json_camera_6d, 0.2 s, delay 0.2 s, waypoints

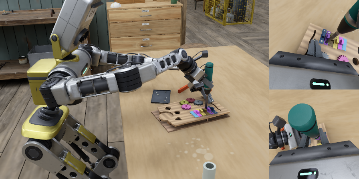R 327 -25 1244, 71 52 47, 27 41 -87, 33. L 360 53 1331, 42 85 -33, -86 26 -44, 2. Base. Camera 691, -4 -90 -43
{"right": {"position": [0.327, -0.025, 1.244], "rotation": [0.650, -0.744, -0.154, 0.267, 0.414, -0.870], "gripper": 0.033}, "left": {"position": [0.360, 0.053, 1.331], "rotation": [0.287, -0.465, -0.838, -0.863, 0.255, -0.437], "gripper": 0.002}, "base": [0.000, 0.000, 0.000]}

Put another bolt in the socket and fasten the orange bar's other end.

{"right": {"position": [0.326, -0.020, 1.246], "rotation": [0.653, -0.741, -0.157, 0.264, 0.416, -0.870], "gripper": 0.001}, "left": {"position": [0.360, 0.055, 1.332], "rotation": [0.288, -0.464, -0.838, -0.862, 0.255, -0.438], "gripper": 0.000}, "base": [0.000, 0.000, 0.000]}
